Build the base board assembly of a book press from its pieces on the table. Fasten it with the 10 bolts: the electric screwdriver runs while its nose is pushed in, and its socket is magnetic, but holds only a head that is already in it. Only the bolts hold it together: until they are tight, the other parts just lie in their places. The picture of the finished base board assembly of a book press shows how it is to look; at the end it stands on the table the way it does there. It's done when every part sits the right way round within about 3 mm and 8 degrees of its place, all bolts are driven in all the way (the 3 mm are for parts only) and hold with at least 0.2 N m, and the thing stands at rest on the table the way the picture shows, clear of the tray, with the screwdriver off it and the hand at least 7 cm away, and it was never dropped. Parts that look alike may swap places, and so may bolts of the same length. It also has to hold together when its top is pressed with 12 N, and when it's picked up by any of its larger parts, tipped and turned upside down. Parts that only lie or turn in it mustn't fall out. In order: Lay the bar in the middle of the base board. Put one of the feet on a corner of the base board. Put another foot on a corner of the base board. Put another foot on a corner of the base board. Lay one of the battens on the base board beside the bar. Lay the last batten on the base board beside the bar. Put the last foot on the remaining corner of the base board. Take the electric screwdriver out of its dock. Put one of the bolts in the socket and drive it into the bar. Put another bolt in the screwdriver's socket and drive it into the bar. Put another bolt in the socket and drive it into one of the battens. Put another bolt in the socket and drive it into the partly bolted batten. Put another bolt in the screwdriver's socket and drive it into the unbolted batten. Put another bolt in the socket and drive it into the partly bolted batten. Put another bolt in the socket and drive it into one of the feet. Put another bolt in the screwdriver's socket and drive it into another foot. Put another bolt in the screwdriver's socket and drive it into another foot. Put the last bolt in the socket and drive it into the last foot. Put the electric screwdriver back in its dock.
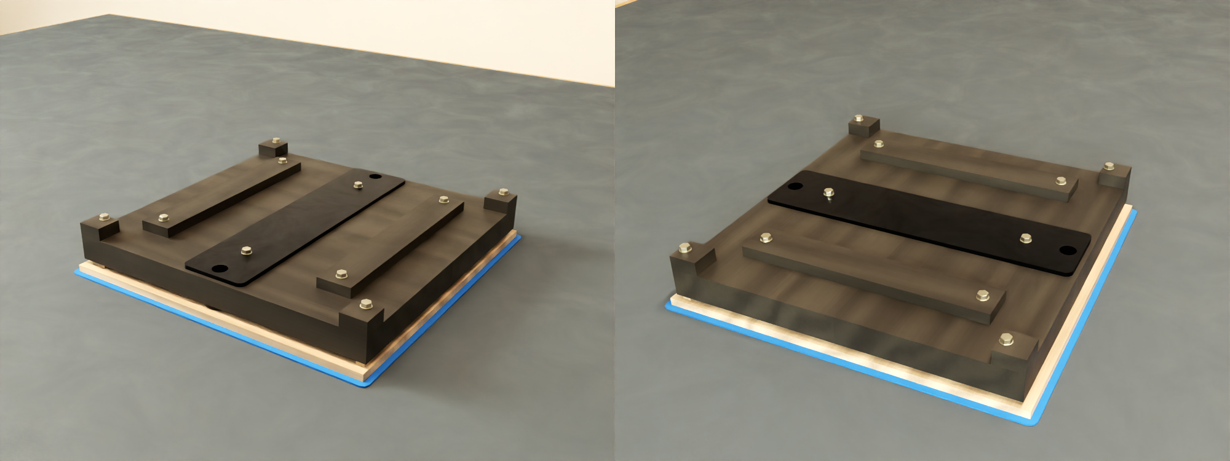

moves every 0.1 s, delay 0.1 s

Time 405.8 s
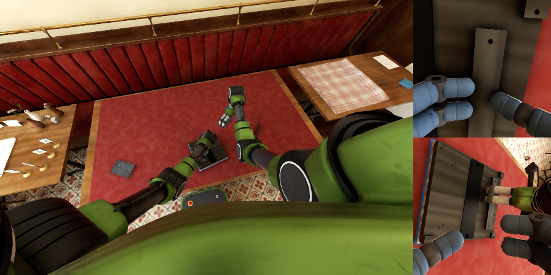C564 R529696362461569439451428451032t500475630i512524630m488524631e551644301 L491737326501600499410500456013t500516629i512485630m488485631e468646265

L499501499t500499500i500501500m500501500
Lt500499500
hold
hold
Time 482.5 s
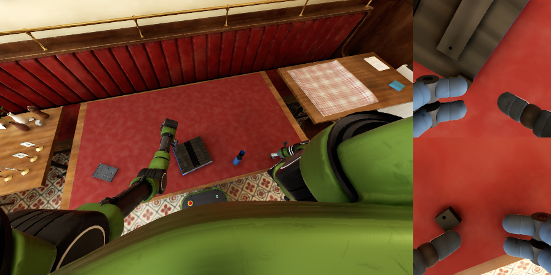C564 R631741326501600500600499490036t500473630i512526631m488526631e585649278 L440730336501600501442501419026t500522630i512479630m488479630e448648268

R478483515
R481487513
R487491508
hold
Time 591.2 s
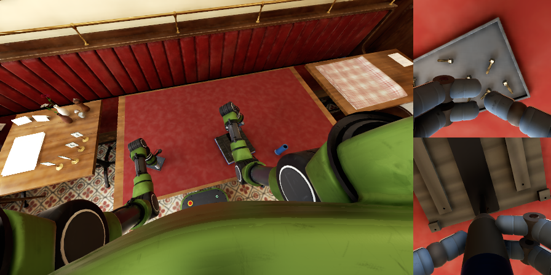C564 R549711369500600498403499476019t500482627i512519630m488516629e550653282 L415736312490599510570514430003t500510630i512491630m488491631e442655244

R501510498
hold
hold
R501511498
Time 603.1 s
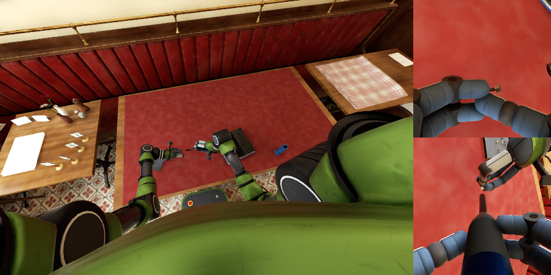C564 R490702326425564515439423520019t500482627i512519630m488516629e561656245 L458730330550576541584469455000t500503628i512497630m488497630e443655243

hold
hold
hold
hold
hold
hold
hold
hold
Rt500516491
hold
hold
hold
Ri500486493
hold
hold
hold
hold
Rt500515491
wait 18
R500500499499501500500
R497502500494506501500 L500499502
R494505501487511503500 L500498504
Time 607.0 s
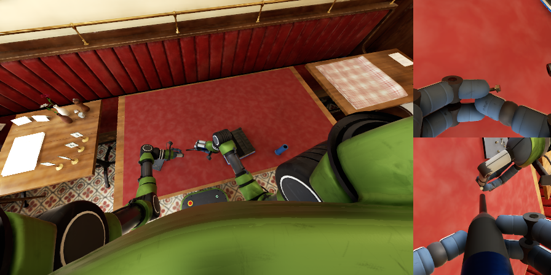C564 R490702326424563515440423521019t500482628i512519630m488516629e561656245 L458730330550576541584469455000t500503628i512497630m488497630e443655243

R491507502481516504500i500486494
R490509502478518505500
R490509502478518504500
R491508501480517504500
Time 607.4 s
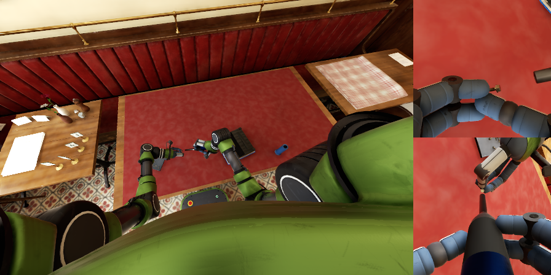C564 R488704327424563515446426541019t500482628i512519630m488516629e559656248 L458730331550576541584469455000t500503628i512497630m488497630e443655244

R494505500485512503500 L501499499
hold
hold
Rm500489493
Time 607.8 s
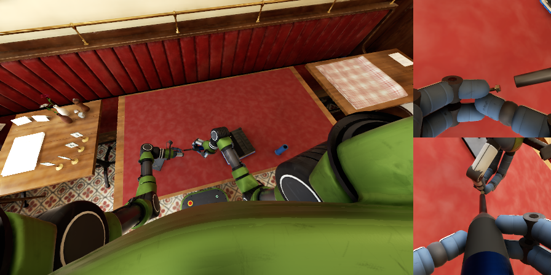C564 R486706327424564515456434561019t500482628i512519630m488516629e557656252 L458730331550576541584469455000t500503628i512497630m488497630e443655243

hold
hold
hold
hold
hold
hold
R501499499
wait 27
L502499499
L504499500
L506498499
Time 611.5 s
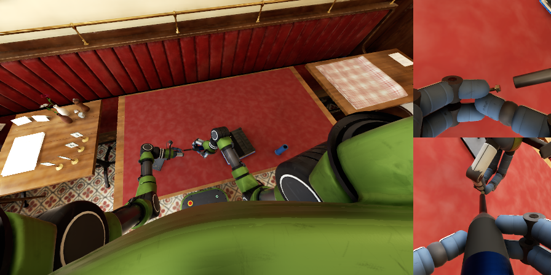C564 R486706328424564515457434562019t500482628i512519630m488516629e557656252 L458730331550576541584469455000t500503628i512497630m488497630e443655243

L506497499
L505496498
L504496498
L503496498
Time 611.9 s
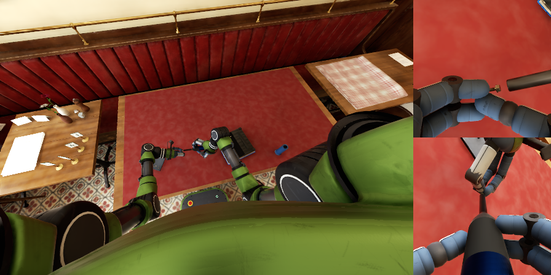C564 R486706327424564515457434562019t500482628i512519630m488516629e557656252 L460729331550576541584469455000t500503628i512497630m488497630e443655243

L503497499
L503497499
L503497499
hold
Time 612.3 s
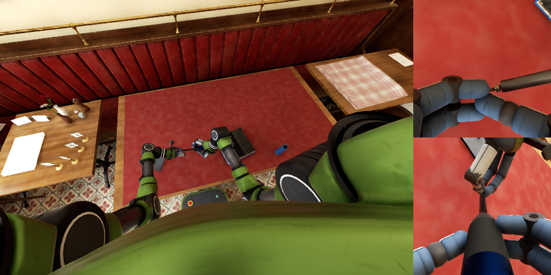C564 R486706328424564515457434562019t500482628i512519630m488516629e557656252 L461728331550576541584469455000t500503628i512497630m488497630e444655242

hold
hold
hold
hold
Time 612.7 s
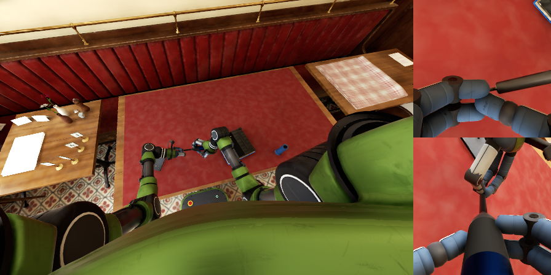C564 R485706328424563515457434562019t500482628i512519630m488516629e557656252 L461728331550576541584469455000t500503628i512497630m488497630e444655242

hold
hold
hold
hold
hold
Rm500488493
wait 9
Lt500498499i500502499
L500499499t500499500i500501499m500502499
Lt500500501m500501499
Lt500501501i500499500m500501500
L499500499
L498502500m500501500
L495504500
Ri500487494 L493506501
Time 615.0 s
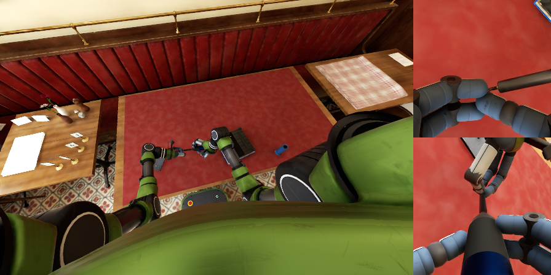C564 R486706328424563515457434562019t500482628i512519630m488516629e557656252 L461728331550576541584469455000t500504628i512496631m488496631e444655242

L491507501t500498500i500502499m500503499
L491508502t500501500i500501500m500500499
L492507501
Lt500502500i500499500
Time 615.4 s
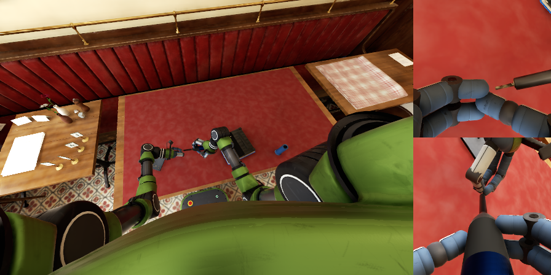C564 R486706328424564515457434562019t500482628i512519630m488516629e557656252 L458730332550576541584469455000t500504629i512497630m488496631e443655244

L497502500500500500500t500501500
Lt500500501i500499500
Lt500499500i500501500
Rm500488492 Li500501500m500501500
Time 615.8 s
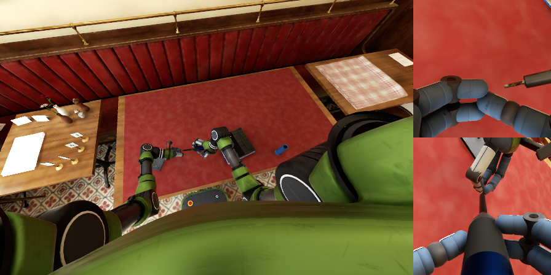C564 R486706327424564515457434562019t500482628i512519630m488516629e557656252 L457731332550576541584469455000t500504629i512496630m488496631e442655245

hold
Lt500501500
hold
hold
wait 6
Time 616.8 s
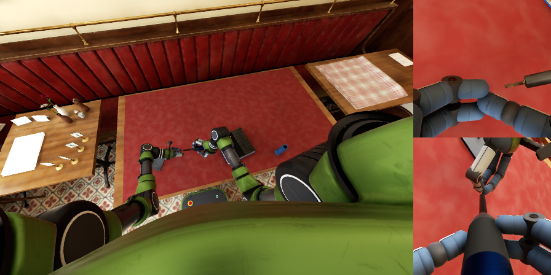C564 R486706327424564515457434562019t500482628i512519630m488516629e557656252 L457732332550576541584469455000t500505629i512497630m488496631e442655246

hold
hold
hold
hold
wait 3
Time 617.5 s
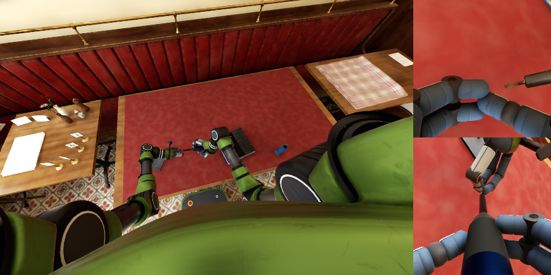C564 R486706327424564515457434562019t500482628i512519630m488516629e557656252 L457732332550576541584469455000t500505629i512497630m488496631e442655246

hold
hold
hold
hold
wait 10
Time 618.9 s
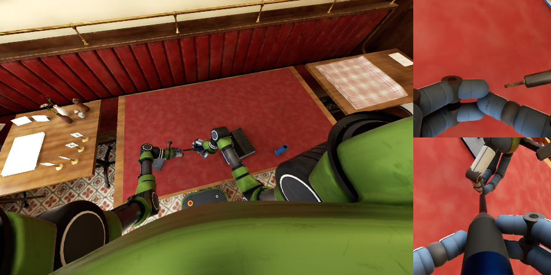C564 R486706327424564515457434562019t500482628i512519630m488516629e557656252 L457732332550576541584469455000t500505629i512497630m488496631e442655246

hold
hold
hold
hold
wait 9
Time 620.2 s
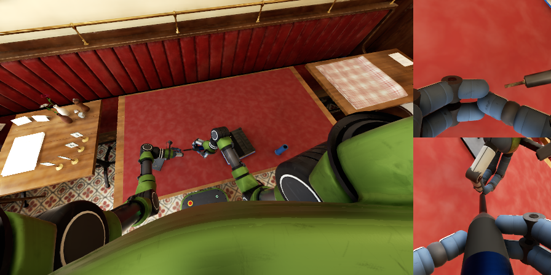C564 R486706327424564515457434562019t500482628i512519630m488516629e557656252 L457732332550576541584469455000t500505629i512497630m488496631e442655246

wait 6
R504498500501499499500 L497499499500502501500
R514496500501496496500 L488500498502508506500t500502500i500498500m500498499
R527493501502492492500 L476501497504516512500t500504501i500495501m500496500
R542492503504486487500 L463502496506525518500t500506501i500494500m500494500
R553492505506482484500 L454502495507531523500
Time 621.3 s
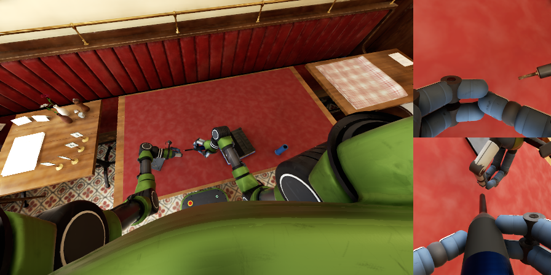C564 R490705328426567512451435559019t500482628i512519630m488516629e557656252 L453732331549579538581476447000t500507629i512494631m488494630e440654248

R560493507509480482500 L448502494507535525500i500497500
R563493507510479481500 L446503493507537527500
R564493507511479480500 L445502493507538528500
R564493506510479479500 L445502493507538528500
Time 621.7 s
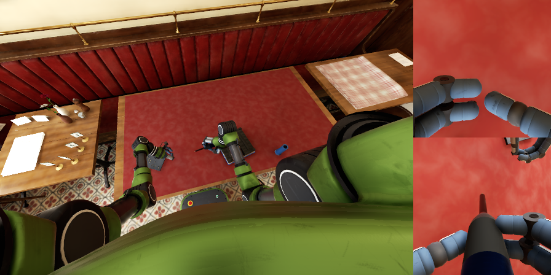C564 R506704330436577505432440543019t500482628i512519630m488516629e557656252 L439733329541586530564497423003t500511630i512491630m488490631e438653253

R565494506508479478500 L445503493508538528500
R564494506506479476500 L445503493508538528500
R565495507503479476500 L445504493508538528500
R564495508501479475500 L448503493507536527500
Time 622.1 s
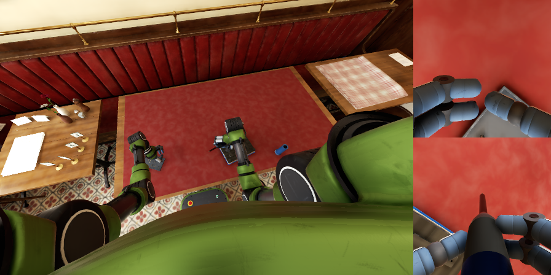C564 R525703332453588501414454520019t500482627i512519630m488516629e556656252 L422735327525594525527518405003t500511630i512491630m488490631e437652255

R564496507502479476500 L456502493506531524500
R564496506503478477500 L466501494505524519500
R564497505505478478500 L480500496503515512500
R560499505505479479500
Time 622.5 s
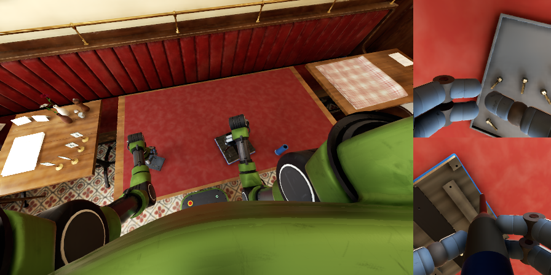C564 R545702335476597496403476499019t500482627i512519630m488516629e556656253 L407736325510596525488526404003t500511630i512491630m488490631e438653252

R548504504505483482500t500515492 L496499499
R534507503504487487500 L499500499
R519507501
hold
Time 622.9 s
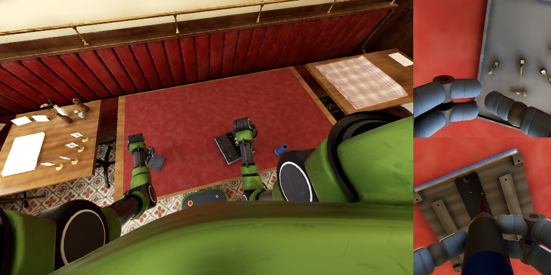C564 R561703337495600498402495479019t500482628i512519630m488516629e556656249 L404736325506596526480526406003t500511630i512491630m488490631e438653251

hold
hold
R500499499500500499500
R500499499i500487495
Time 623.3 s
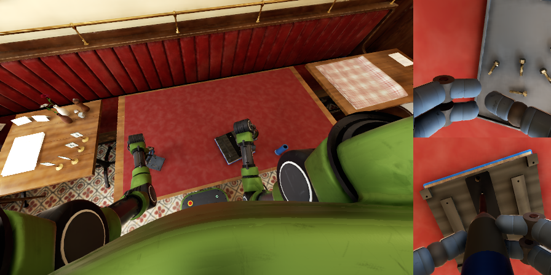C564 R564704338499600499403498475019t500482628i512520630m488516629e556656248 L405736325506596526480526406003t500511630i512491630m488490631e438653251

Rt500514492
L500499499
hold
hold
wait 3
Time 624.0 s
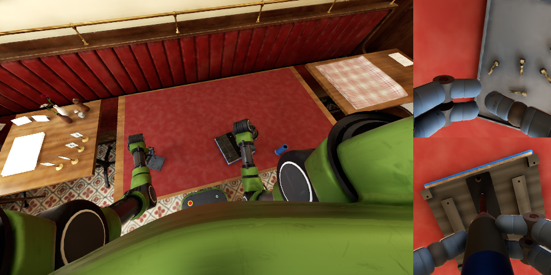C564 R564704338499600499403499476019t500482628i512520631m488516629e556656248 L405736325506596526480526406003t500511630i512491630m488490631e438653251

hold
hold
hold
hold
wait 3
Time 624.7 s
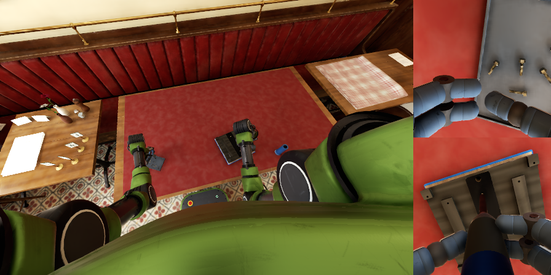C564 R564704338499600499403499476019t500482628i512520631m488516629e556656248 L405736325506596526480526406003t500511630i512491630m488490631e438653251

hold
hold
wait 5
Rt500515491i500486493m500490495
R500501498
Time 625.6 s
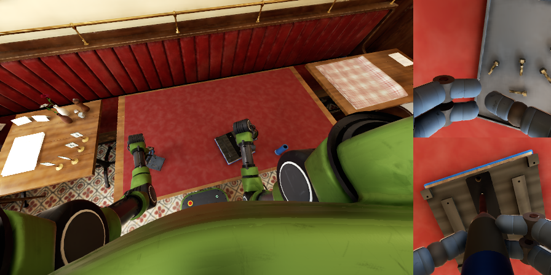C564 R564704338499600499403499476019t500482628i512520631m488516629e556656248 L405736325506596526480526406003t500511630i512491630m488490631e438653251

R500502497
R500503497
R500503498
R500503498
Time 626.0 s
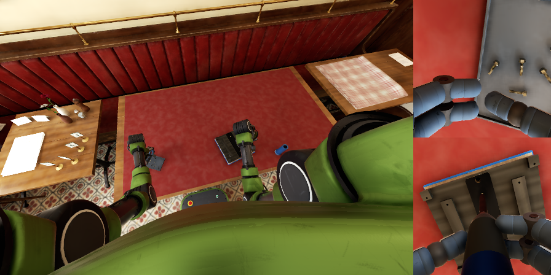C564 R564705337499600499403499476019t500482628i512520631m488517630e556656248 L405736325506596526480526406003t500511630i512491630m488490631e438653251

R500504499
R500504499
R501503499
hold
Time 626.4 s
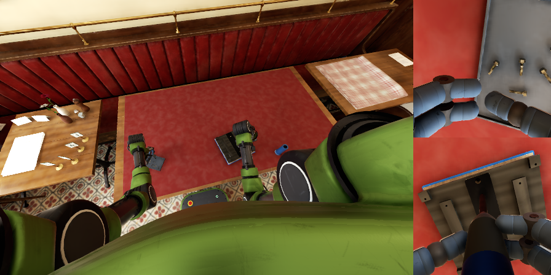C564 R564706337499600499403499475019t500482628i512520631m488517630e556656248 L405736325506596526480526406003t500511630i512491630m488490631e438653251

hold
hold
R500499499
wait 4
R500499499
R500501499
R500504499
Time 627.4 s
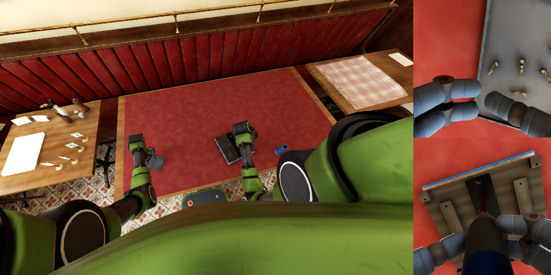C564 R564707337499600499403499476019t500482628i512520631m488517630e556656247 L405736325506596526480526406003t500511630i512491630m488490631e438653251

R500507499
R500508499t500514492i500487494m500491495
R500508499t500511494i500489495m500493496
R500509499t500509495i500491496m500494497
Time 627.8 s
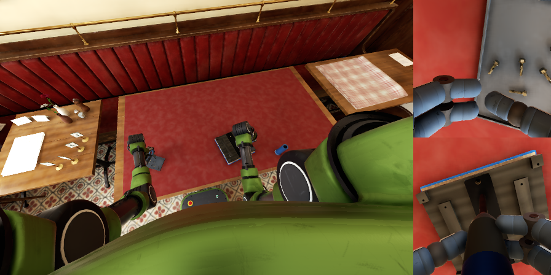C564 R564709337499600499403499476019t500482628i512520630m488517629e556656248 L405736325506596526480526406003t500511630i512491630m488490631e438653251

R501509499t500508496m500495498
R501508499i500492497
R501508499m500496498
R501509498m500495498
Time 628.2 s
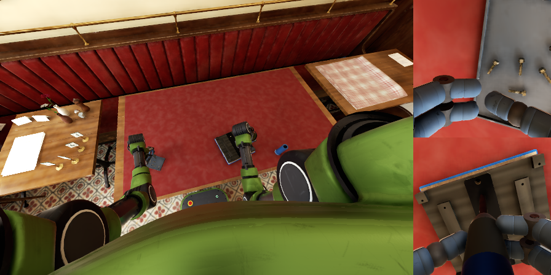C564 R564710338499600499403499475020t500482627i512520630m488517629e556656248 L405736325506596526480527406003t500511630i512491630m488490631e439653252

hold
R500510498t500509496i500491497m500494498
Ri500490497
hold
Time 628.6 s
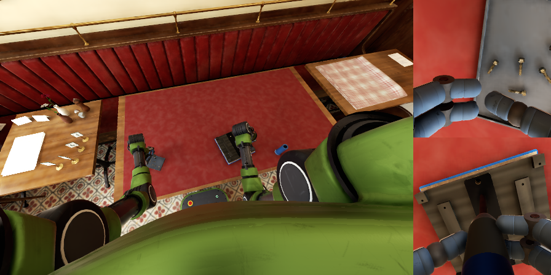C564 R564710338500600499403499475020t500482627i512520630m488517629e556656249 L405736325506596526480527406003t500511630i512491630m488490631e439653252

hold
hold
R501510498
Rt500511494i500489496m500493497
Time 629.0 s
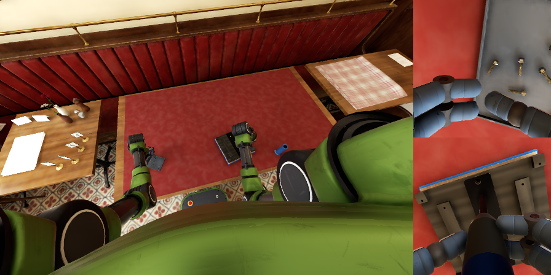C564 R564710338500600499403499475020t500482627i512520630m488517629e557656249 L405736325506596526480527406003t500511630i512491630m488490631e439653252

Rt500517490i500485493m500488495
Rt500518488i500483492m500487494
hold
hold
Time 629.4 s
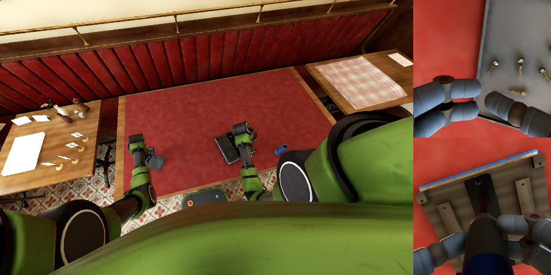C564 R564710338500600499403499475019t500483627i512520630m488517629e556656249 L405736325506596526480527406003t500511630i512491630m488490631e439653252

hold
hold
hold
hold
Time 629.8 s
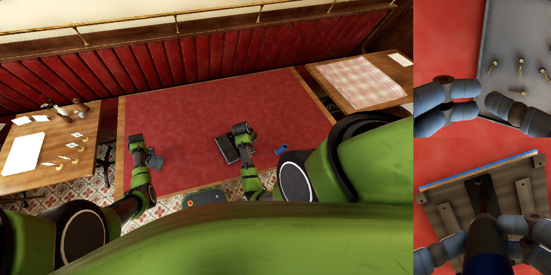C564 R564710338500600499403499475019t500483627i512520630m488517629e556656249 L405736325506596526480527406003t500511630i512491630m488490631e439653252

hold
R501509498
R501510498
hold
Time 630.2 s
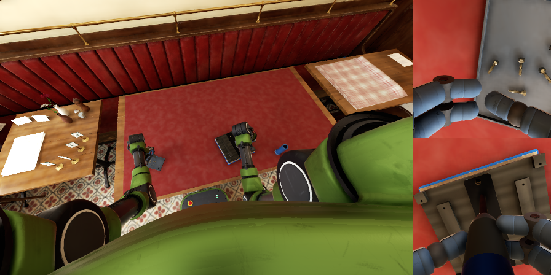C564 R564710338500600499403499475019t500483627i512520630m488517629e556656249 L405736325506596526480527406003t500511630i512491630m488490631e439653252

hold
hold
hold
R501510498
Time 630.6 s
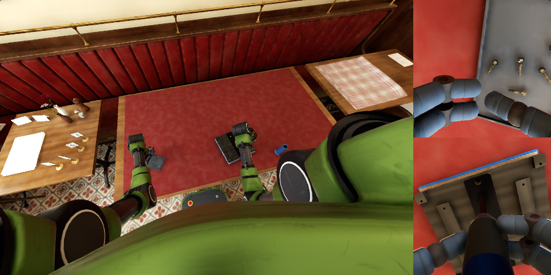C564 R564711338500600499403499475019t500483627i512520630m488517629e557656249 L405736325506596526480527406003t500511630i512491630m488490631e439653252

hold
hold
hold
R501510498
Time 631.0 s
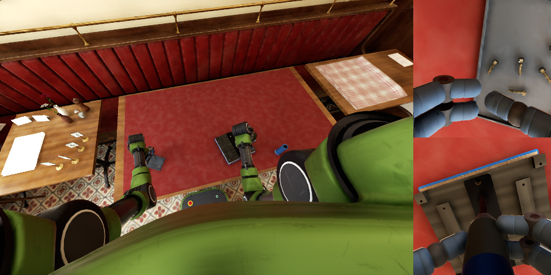C564 R564711338499600499403499475019t500483627i512520630m488517629e556656249 L405736325506596526480527406003t500511630i512491630m488490631e439653252

hold
hold
R500510498
hold
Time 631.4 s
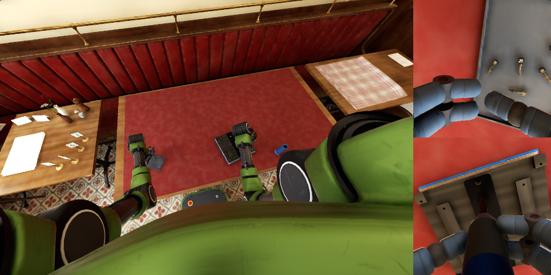C564 R564711338499600499403499475019t500483627i512520630m488517629e556656249 L405736325506596526480527406003t500511630i512491630m488490631e439653252

hold
R501510498
hold
hold
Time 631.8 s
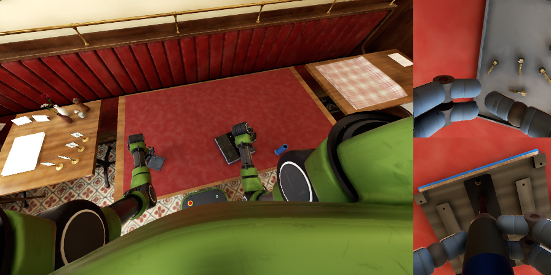C564 R564711338500600499403499475019t500483627i512520630m488517629e556656249 L405736325506596526480527406003t500511630i512491630m488490631e439653252

R501510498
hold
hold
R501511498
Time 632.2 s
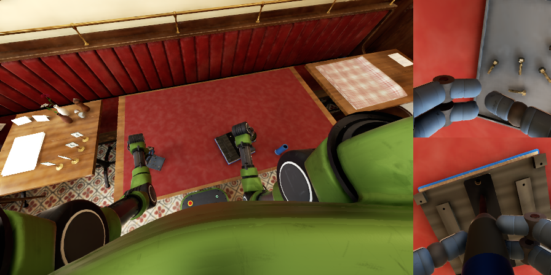C564 R564711338500600499403499475019t500483627i512520630m488517629e557656249 L405736325506596526480527406003t500511630i512491630m488490631e439653252

hold
hold
hold
hold
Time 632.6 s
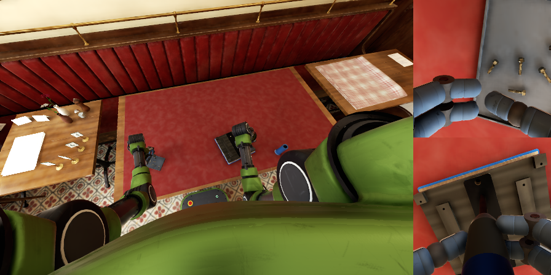C564 R564711338499600499403499475019t500483627i512520630m488517629e557656249 L405736325506596526480527406003t500511630i512491630m488490631e439653252

hold
hold
hold
hold
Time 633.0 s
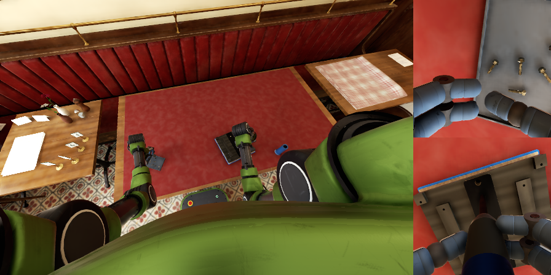C564 R564711338499600499403499475019t500483627i512520630m488517629e556656249 L405736325506596526480527406003t500511630i512491630m488490631e439653252

hold
hold
hold
hold
hold
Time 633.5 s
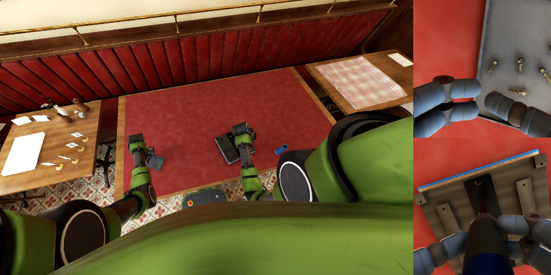C564 R564711338499600499403499475019t500483627i512520630m488516629e557656249 L405736325506596526480527406003t500511630i512491630m488490631e439653252

hold
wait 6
L503505500500501501500
L505513501500502501500
L507518501
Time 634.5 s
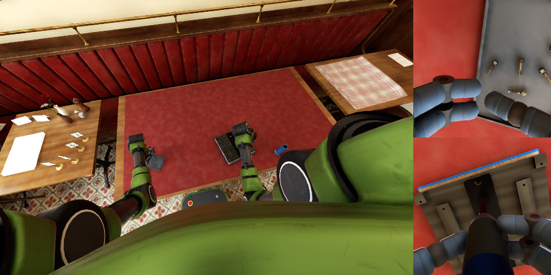C564 R564711338499600499403499475019t500483627i512520630m488516629e557656249 L405736325506596526480527406003t500511630i512491630m488490631e439653252

L506519500500502500500
L504516500
L503513500
L502510500
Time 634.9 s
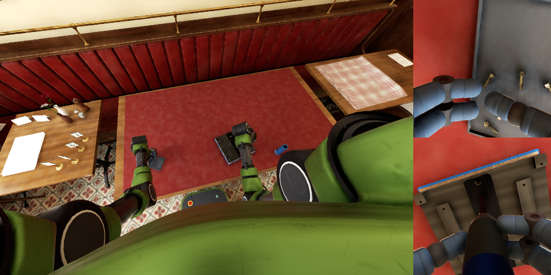C564 R564711338499600499403499475019t500483627i512520630m488516629e556656249 L406742325506596526478526406003t500511630i512491630m488490631e438653254

L501508500
L501506500
L501506500t500499500i500501500m500501500
Lt500495500i500505500m500505500
